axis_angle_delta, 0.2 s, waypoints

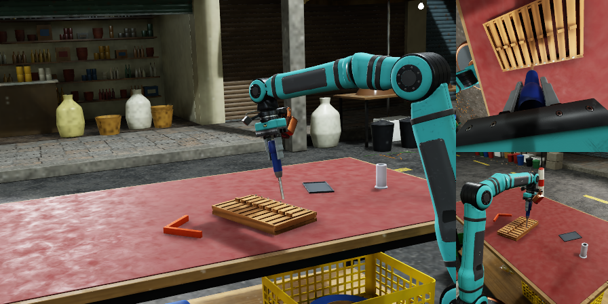R 710 140 190, -21 -1 -98, 97 11 -21, 35. Base. Camera -666 1140 532, 85 -50 -19, -52 -85 -5

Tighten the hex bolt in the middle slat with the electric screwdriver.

position: -1.6 -0.1 0.2; rotation: 0.11 -0.99 0.00 11.5; gripper: 2.5
base: 0.0 -0.1 0.0
